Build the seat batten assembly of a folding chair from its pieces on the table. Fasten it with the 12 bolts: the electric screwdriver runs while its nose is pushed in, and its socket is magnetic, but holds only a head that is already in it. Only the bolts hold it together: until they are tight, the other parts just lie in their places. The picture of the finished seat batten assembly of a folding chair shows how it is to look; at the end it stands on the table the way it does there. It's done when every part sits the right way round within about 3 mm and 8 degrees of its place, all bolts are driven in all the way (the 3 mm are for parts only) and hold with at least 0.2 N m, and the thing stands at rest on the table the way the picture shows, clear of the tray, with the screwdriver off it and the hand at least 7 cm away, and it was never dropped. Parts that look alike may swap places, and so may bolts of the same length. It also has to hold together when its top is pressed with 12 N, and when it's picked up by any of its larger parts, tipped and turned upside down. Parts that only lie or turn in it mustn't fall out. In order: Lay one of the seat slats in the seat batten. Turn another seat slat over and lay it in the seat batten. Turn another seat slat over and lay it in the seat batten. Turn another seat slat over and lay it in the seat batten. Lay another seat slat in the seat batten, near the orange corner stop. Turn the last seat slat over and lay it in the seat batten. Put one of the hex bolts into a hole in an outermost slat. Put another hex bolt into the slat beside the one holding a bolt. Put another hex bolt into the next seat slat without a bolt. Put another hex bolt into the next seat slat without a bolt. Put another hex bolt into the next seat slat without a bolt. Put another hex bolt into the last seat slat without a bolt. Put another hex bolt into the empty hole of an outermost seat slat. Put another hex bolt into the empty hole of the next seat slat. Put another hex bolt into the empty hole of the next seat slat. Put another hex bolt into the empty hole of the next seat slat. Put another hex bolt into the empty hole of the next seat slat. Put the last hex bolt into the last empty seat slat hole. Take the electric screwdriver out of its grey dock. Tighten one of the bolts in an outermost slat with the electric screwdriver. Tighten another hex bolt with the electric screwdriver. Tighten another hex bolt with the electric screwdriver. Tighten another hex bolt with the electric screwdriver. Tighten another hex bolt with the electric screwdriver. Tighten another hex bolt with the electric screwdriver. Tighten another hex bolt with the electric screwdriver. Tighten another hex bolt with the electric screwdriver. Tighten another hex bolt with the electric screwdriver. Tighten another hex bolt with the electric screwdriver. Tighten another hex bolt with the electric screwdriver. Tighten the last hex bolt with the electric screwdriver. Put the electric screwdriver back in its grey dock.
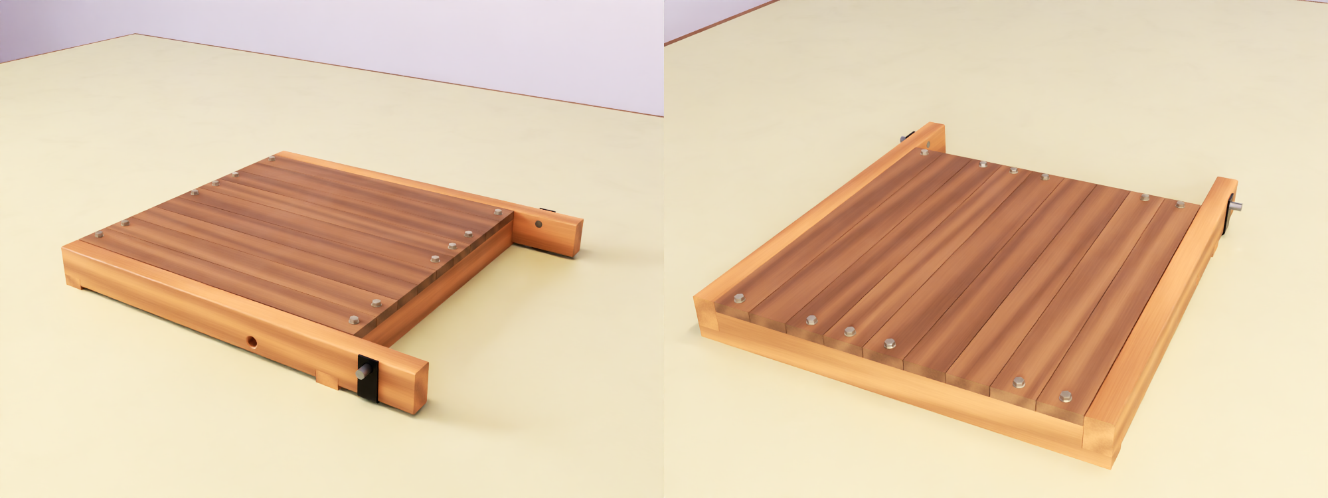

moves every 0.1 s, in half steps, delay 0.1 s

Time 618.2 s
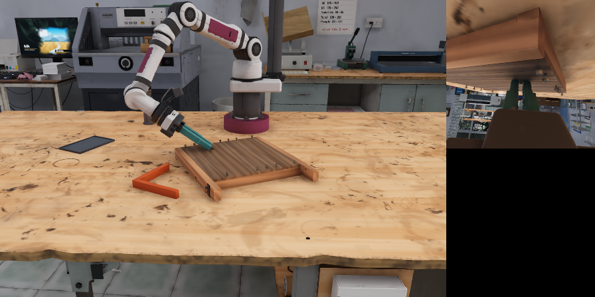C519 R495588502582557492510499600006

hold
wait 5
R500500500
R500486500
R501466497499502503500
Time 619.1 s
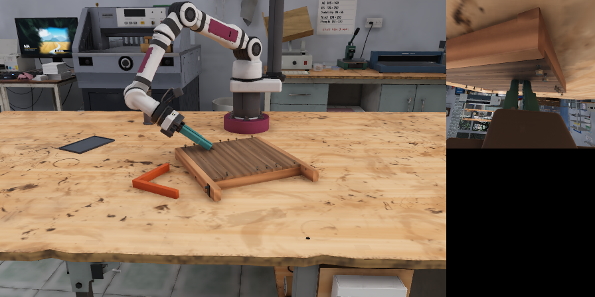C519 R495588502582557492510499600006

R502454485503500512500
R503454470505500525500
R506468459505500532500
R507484454504500537500
